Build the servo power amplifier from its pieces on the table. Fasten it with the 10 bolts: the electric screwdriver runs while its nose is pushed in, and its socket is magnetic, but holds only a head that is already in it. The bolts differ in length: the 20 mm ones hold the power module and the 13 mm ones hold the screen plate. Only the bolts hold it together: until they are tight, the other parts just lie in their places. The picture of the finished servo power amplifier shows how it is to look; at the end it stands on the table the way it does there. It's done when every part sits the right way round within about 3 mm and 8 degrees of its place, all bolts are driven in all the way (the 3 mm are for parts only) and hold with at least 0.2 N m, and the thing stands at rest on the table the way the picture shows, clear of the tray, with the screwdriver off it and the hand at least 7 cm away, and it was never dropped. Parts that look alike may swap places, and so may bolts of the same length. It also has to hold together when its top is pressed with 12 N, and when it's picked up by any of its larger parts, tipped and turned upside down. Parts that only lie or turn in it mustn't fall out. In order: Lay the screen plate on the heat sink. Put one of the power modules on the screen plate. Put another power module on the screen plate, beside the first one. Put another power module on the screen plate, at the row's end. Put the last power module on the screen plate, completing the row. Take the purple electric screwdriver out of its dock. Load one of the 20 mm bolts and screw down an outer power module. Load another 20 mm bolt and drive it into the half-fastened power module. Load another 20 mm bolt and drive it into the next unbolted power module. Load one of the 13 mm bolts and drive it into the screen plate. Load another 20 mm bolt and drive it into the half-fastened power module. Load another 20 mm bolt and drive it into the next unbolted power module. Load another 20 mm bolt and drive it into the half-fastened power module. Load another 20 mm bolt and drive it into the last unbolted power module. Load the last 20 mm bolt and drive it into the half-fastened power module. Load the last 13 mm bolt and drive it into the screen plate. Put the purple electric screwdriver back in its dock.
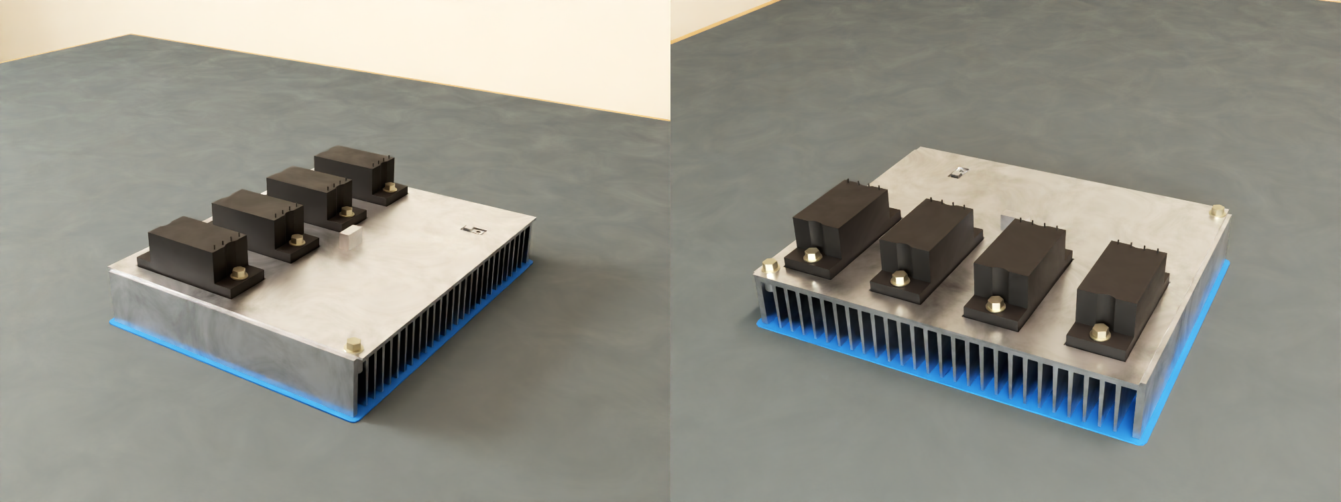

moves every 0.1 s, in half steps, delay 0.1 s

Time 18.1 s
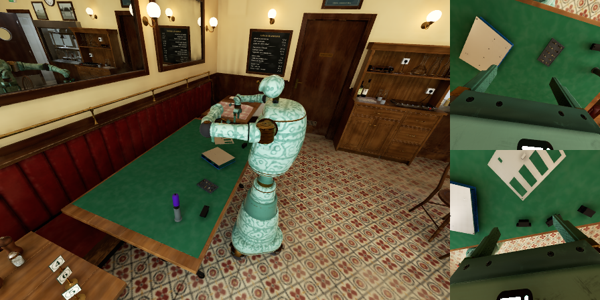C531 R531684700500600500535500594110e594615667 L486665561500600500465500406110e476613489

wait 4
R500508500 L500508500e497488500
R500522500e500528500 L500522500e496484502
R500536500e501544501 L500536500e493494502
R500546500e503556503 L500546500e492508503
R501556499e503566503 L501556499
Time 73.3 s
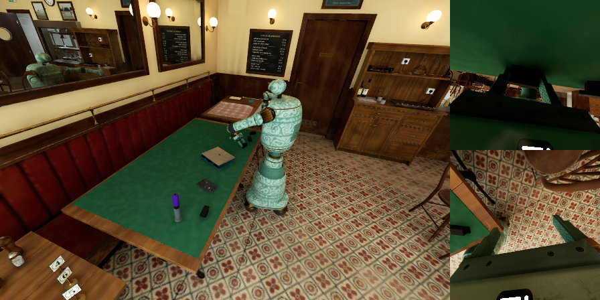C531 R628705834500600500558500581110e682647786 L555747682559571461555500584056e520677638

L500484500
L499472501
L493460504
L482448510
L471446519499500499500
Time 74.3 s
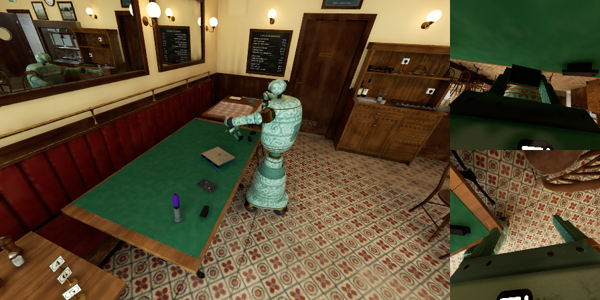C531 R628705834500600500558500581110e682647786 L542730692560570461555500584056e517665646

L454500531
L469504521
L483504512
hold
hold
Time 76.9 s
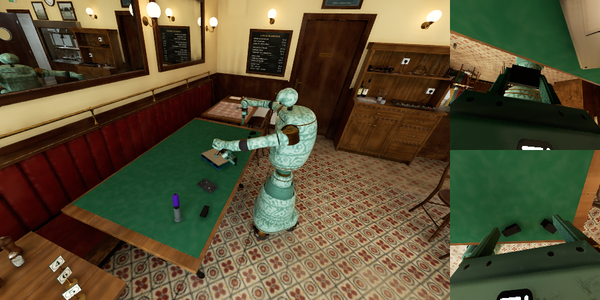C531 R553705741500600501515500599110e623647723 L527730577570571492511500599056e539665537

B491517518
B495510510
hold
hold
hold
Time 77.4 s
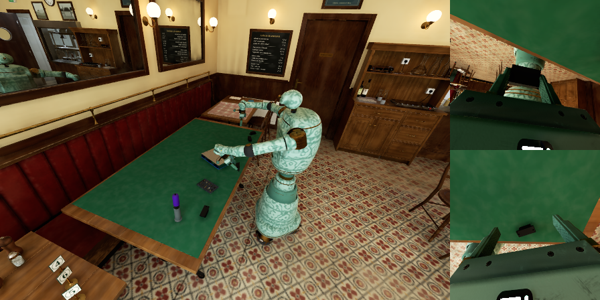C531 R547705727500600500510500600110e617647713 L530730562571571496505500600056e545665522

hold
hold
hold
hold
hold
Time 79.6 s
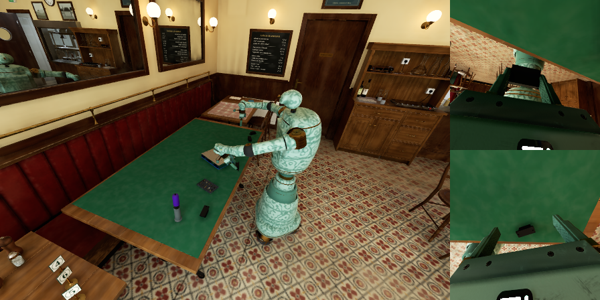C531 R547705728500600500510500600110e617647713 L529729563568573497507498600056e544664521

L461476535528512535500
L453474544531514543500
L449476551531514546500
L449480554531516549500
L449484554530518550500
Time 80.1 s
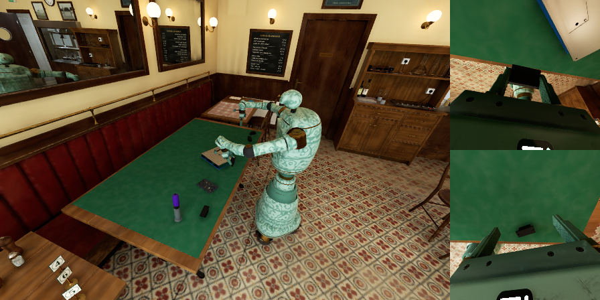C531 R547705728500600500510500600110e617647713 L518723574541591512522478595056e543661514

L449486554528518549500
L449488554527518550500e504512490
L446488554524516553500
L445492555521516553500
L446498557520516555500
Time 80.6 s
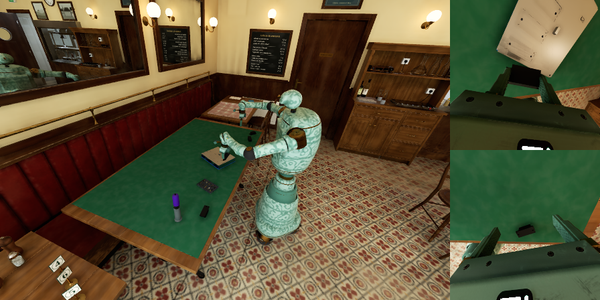C531 R547705728500600500510500600110e617647713 L503720589500595532550473582056e545664511

L448502555517516555500
L450508550516516553500
L456514541514512549500
L464522532511510541500
L477528522508506529500
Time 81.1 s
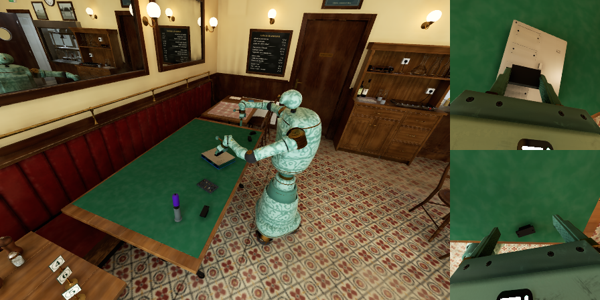C531 R547705728500600500510500600110e617647713 L489721603462579548571491570056e548672514

L490536513505504518500
L499536507502502510500
L501534501
L503526500
L501518499
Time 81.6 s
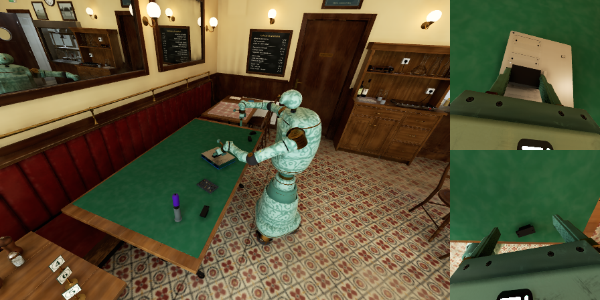C531 R547705728500600500510500600110e617647713 L485729607452570553574500567056e551678517

L501510499
hold
hold
hold
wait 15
L500502500
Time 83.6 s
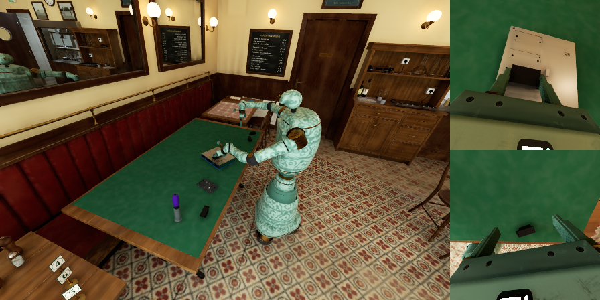C531 R547705728500600500510500600110e617647713 L485732606452570553574500567056e552679518

L500506497
L501508496
L501510496500498500500
L500508497
L500506500
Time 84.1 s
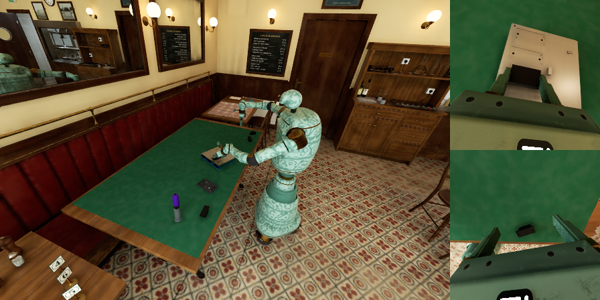C531 R547705728500600500510500600110e617647713 L485734606452571552574500568056e552680518

L500506500
hold
L501502499
L504502496
hold
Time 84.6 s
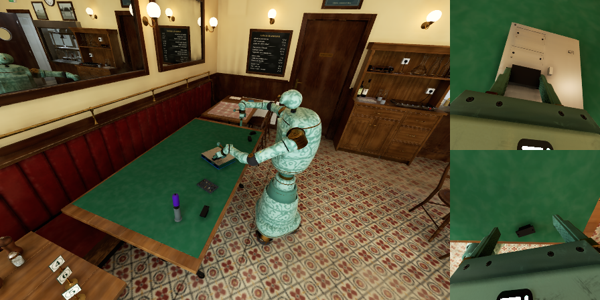C531 R547705728500600500510500600110e617647713 L485735606452570552574500568056e552680519

L500500503
L499500501
L499500499
hold
L501500501
L503500503
L503500500
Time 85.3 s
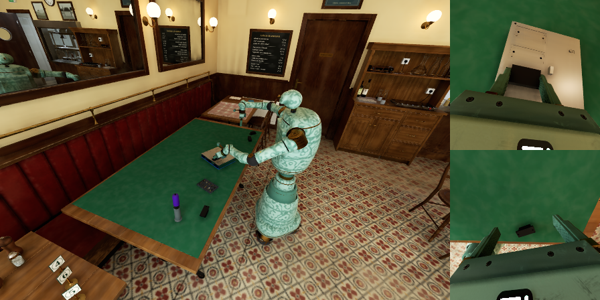C531 R547705728500600500510500600110e617647713 L485735606452571552574500568056e552680519

L501500499
L501502499
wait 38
L501502499499500499515
L501502499499500499513
L500502500
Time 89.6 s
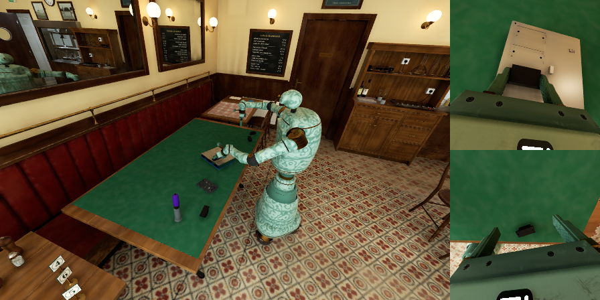C531 R547705728500600500510500600110e617647713 L485736606452571552574500568071e552680519

hold
hold
L501494499
L500488500
L500478500
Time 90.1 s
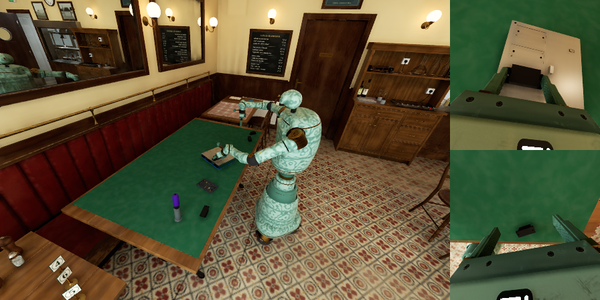C531 R547705728500600500510500600110e617647713 L485735606452571552574500568069e552680519

L501470501
L499466501
L499464501
L500470500
L501478499
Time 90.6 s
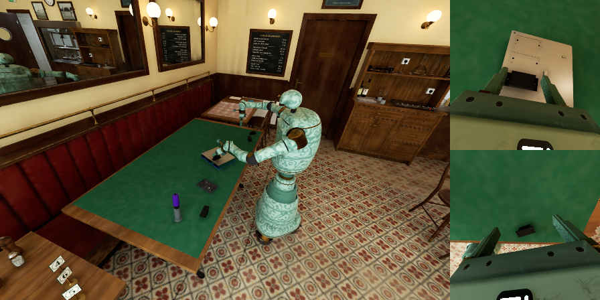C531 R547705728500600500510500600110e617647713 L485727606452571552574500568069e551677517

hold
L501496499
hold
hold
hold
hold
hold
hold
hold
hold
hold
L500498500
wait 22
R501498499500498500500 L503498497
R504500498500492500500 L511498488
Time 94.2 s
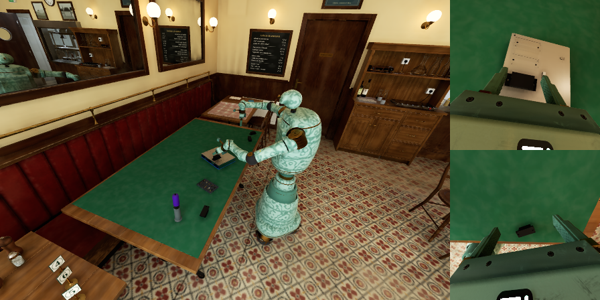C531 R547705728500600500510500600110e617647713 L485725606452571552574500568069e550676516

R508500497501484499500 L521498475
R514500494500472497500 L534498458
R515500492500460494500 L548500443
R520502491500450494500 L557500430
R521504489500444494500 L563500425
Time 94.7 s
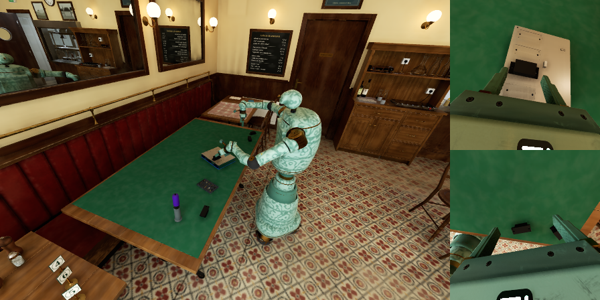C531 R549706727502600500488500599110e619646714 L492725597452571552574500568069e552679504

R521506489498442493500 L567500423
R521506489498442493490 L567502423
R520508491497442494500 L567502420
R520508491497444494500 L564500420
R519508488496444493500 L556500429
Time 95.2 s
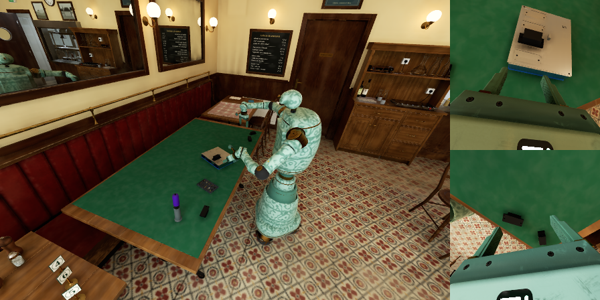C531 R554708724507600502438503578100e621645714 L510725576452571552573500568069e563680480

R518510490497442492500 L545502444
R518512492496442493500 L531502461
R517514494494444492500 L519502474
R517514494494444492500 L508500488
R517514491493442493500
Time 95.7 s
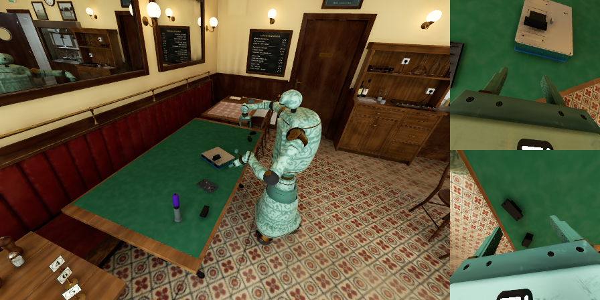C531 R559711722513599503407511534100e623645714 L521725562452571552574500568069e572676466

R517514491491444492500
R517514491491444492500
R515516492491444492500
R514518494490444490500
R510518493490444490500
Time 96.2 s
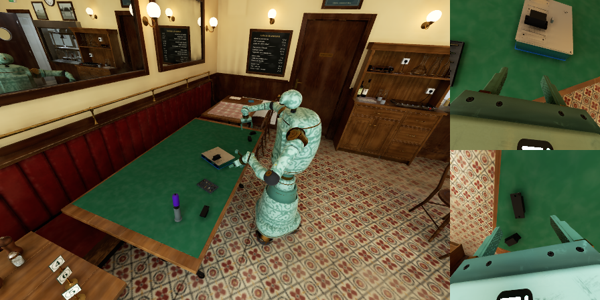C531 R564715719519598504404519480100e624645714 L521725562452571552574500568069e572676466

R508518494488444492500
R510518495488444492500
R511518497488444492500
R511520497487444490500
R510520495487444490500
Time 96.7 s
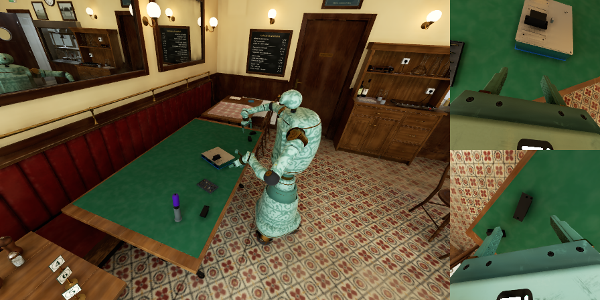C531 R566721718525597505431521431100e622647714 L521725562452571552574500568069e572676466

R508520494486444492500
R508518497484446491500
R507518498484446491500
R504520498484448491500
R504524498487454490500
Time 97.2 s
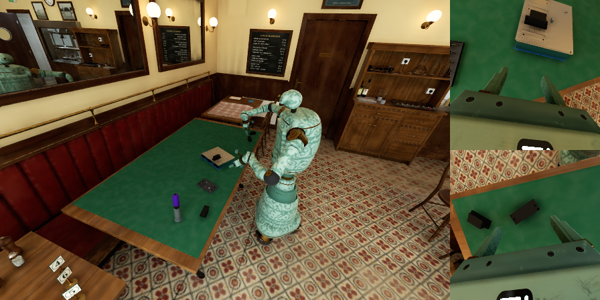C531 R568726717530595506477513403100e620649713 L521725562452571552574500568069e572676466

R504526498490464493500
R504526498493476496500
R501522499496486499500
R500516500
R501510501
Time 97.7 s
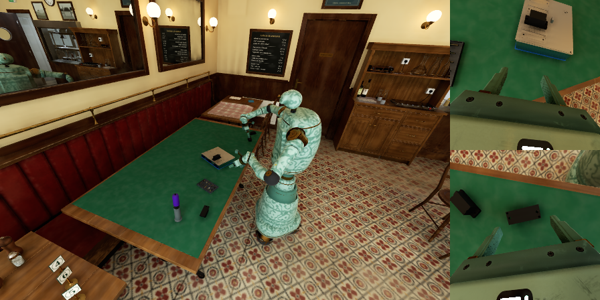C531 R569733717534594507508505400100e617652712 L521725562452571552574500568069e572676466

hold
R500500500
hold
hold
R501500499
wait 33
R500502500500500494500
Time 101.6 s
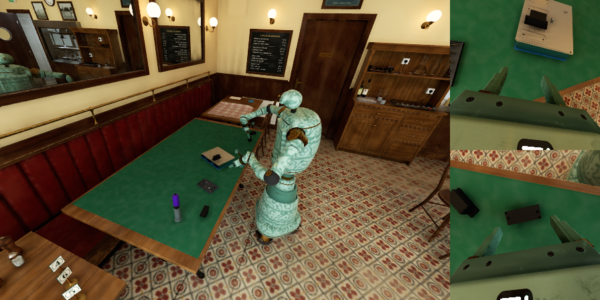C531 R569735717534594507508505400100e617653712 L521725562452571552574500568069e572676466

R501506501501500490500
R503510503501500484500
R504512501502502477500e456514486
R506514503502502472500
R506516503503502467500
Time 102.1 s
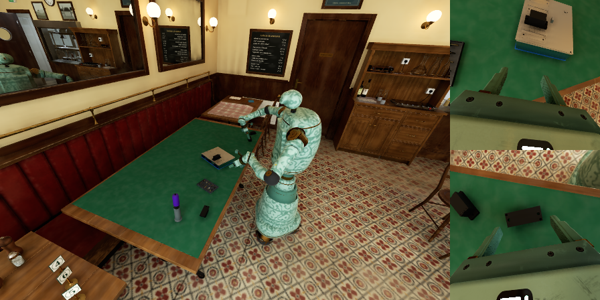C531 R570737717545589507508504400100e610656710 L521725562452571552574500568069e572676466

R509516503503502467500
R510514504502502472500
R514514505502500477500
R517516502504500484500
R517516502503500491500
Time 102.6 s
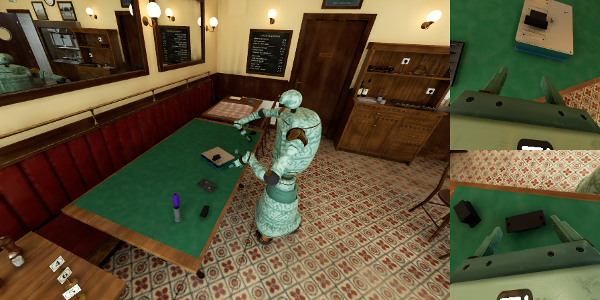C531 R572741718568573508507504400100e596662702 L521725562452571552574500568069e572676466

R516514501
R510510501
R506506500500500500500
R503504500
hold
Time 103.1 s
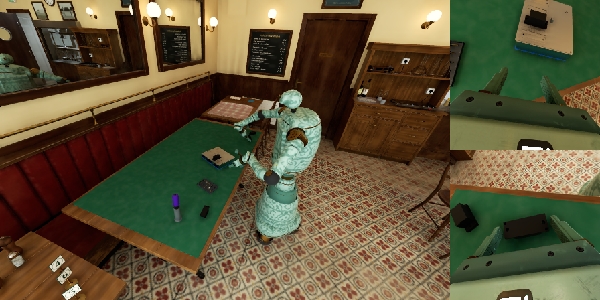C531 R576745719571570509507505400100e595664701 L521725562452571552574500568069e572676466

hold
R500498500500500500460
R500498500500500500460
R500500500500500500460
R501500499500500500490
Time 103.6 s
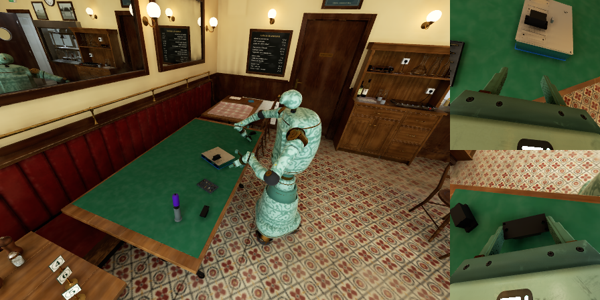C531 R576745719571570509507505400083e595665701 L521725562452571552574500568069e572676466

R501500499500500500490
R501500499500500500490
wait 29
R501500501
hold
hold
hold
hold
hold
hold
hold
hold
R500496500
R500490500
R499482499499500501500
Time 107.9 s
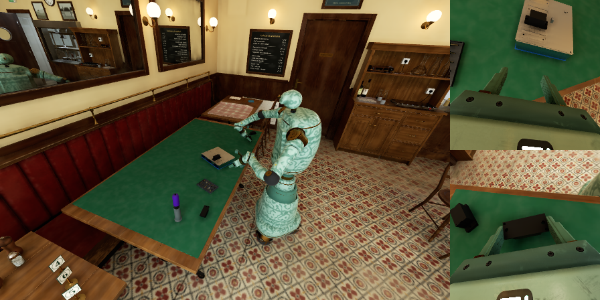C531 R576745719571570509508505400084e595664701 L521725562452571552574500568069e572676466

R497472497497500503500
R494468492493498510500
R488470486486496517500
R480476478481494526500
R471486470476490535500
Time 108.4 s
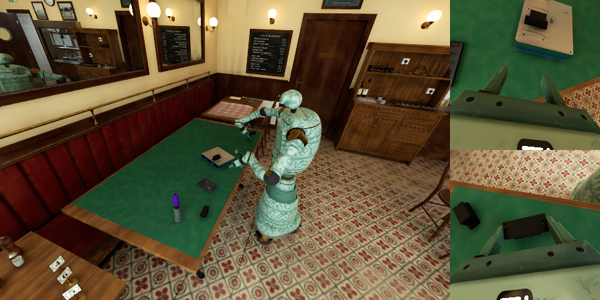C531 R573738716563578505510498401084e600659706 L521725562452571552574500568069e572676466

R465492461471488542500
R461494460472488545500
R459494459474488547500
R459496456473488549500
R458496455475486550500
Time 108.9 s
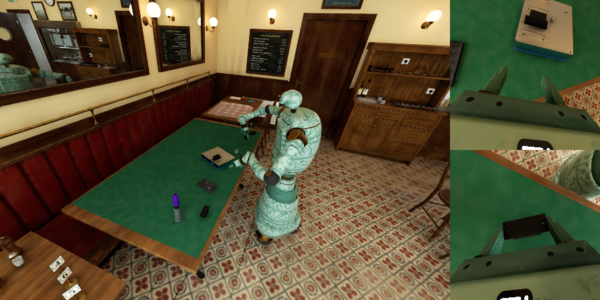C531 R563736706527596489526482405084e613654711 L521725562452571552574500568069e572676465

R456498456477486550500
R456500459479486549500
R455500460480486550500
R455500460482486551500
R459500459483486553500
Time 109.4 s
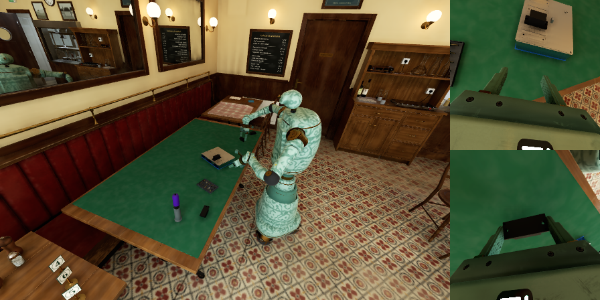C531 R551735694485595471548481414084e623651713 L521725562452571552574500568069e572676465

R462502459483488553500
R464506463486488550500
R468514473491492544500
R477522481492494534500
R486526489495496523500
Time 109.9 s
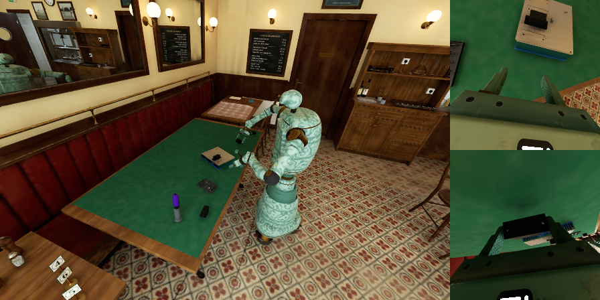C531 R541737685451576457562496422084e627652713 L521725562452571552574500568069e572676465

R496528496499498513500
R500524497
R501516499
R501508499
hold
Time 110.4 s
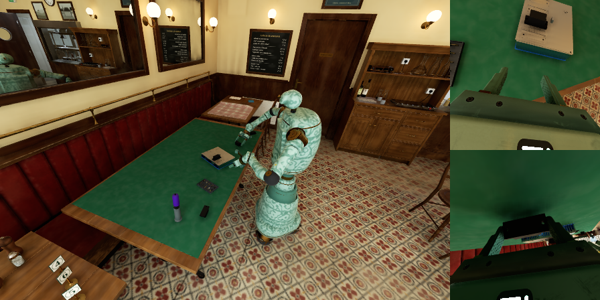C531 R539743683446571455564500423084e626659712 L521725562452571552574500568069e572676466

hold
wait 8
R500500500
R501504501
R501510501
R500514500
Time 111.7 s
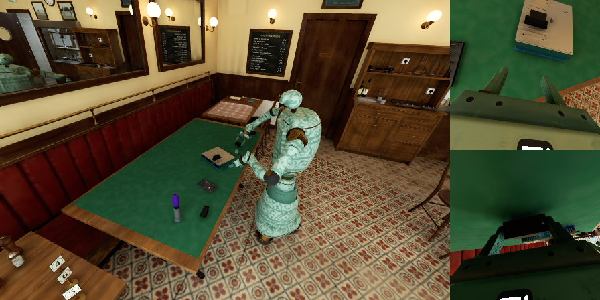C531 R539744684446571455564500423084e626660712 L521725562452571552574500568069e572676466

R501514499
R501508499
R500502500500502500514
hold
R500500500
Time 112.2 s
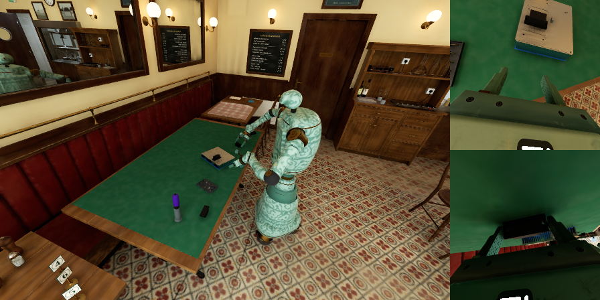C531 R540747684446571455563500423098e626662711 L521725562452571552574500568069e572676466

hold
R500500500501500499500
R499500499504500496500
R500500497507500490500
R499500499512500484500
